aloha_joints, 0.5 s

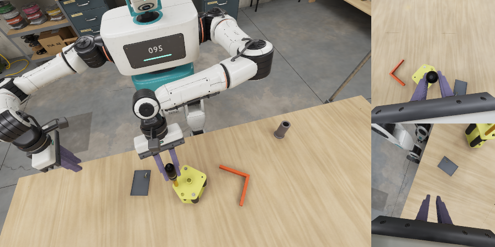R joints 74 72 -60 112 -89 105 -67, 400 -369 234, 0 0 -100, 97 26 0, 20. L joints 100 6 -94 89 -102 87 -86, 514 -35 243, 38 3 -92, 17 -98 4, 29. Torso joints 370. Base. Camera 712 32 799, -56 2 -83, 19 98 -11
[1.752, 0.100, -1.632, 1.547, -1.782, 1.514, -1.503, 0.23, 1.285, 1.264, -1.041, 1.950, -1.562, 1.836, -1.164, 0.16, 0.370, 0.000, 0.000, 0.000]

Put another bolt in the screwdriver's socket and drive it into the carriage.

[1.755, 0.047, -1.647, 1.493, -1.778, 1.537, -1.518, 0.15, 1.284, 1.265, -1.041, 1.950, -1.562, 1.835, -1.164, 0.16, 0.370, 0.000, 0.000, 0.001]
